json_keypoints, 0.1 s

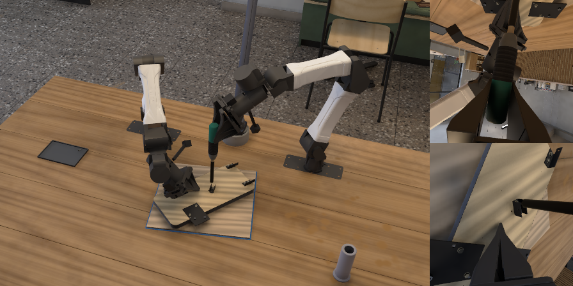R 326 -28 41, -7 61 -79, -5 79 61, 0. L 284 14 227, 58 -65 -49, 76 65 4, 30. Camera 1355 363 1150, -73 -24 -64, -32 95 1
{"right": {"points": [334.1, -101.6, 136.0, 326.5, -36.2, 35.2, 325.5, -20.5, 47.4]}, "left": {"points": [214.6, 93.0, 285.5, 302.8, 30.5, 227.7, 264.9, -1.5, 225.9]}}

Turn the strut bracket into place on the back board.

{"right": {"points": [334.1, -101.7, 135.9, 326.5, -36.3, 35.1, 325.4, -20.6, 47.4]}, "left": {"points": [224.8, 100.6, 290.3, 309.4, 37.3, 230.1, 279.8, 11.0, 229.3]}}
